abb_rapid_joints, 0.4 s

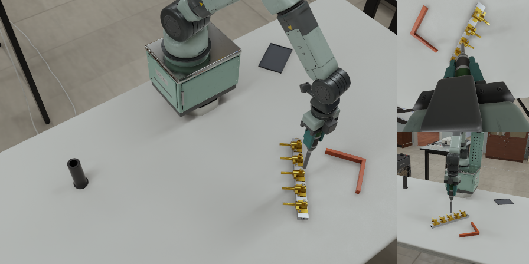R joints -13 38 -1 97 1 45 11, 498 74 220, 0 0 -100, 0 -100 0, 31. Camera 962 -648 1276, -50 35 -79, 57 82 0
MoveAbsJ [-12.6,37.8,-1.2,97.3,1.1,45.2,10.9], vmax, fine, tool0;
g_MoveTo 31.5;

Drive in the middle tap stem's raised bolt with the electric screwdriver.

MoveAbsJ [-12.7,38.0,-1.1,99.2,1.1,43.0,11.0], vmax, fine, tool0;
g_MoveTo 22.0;
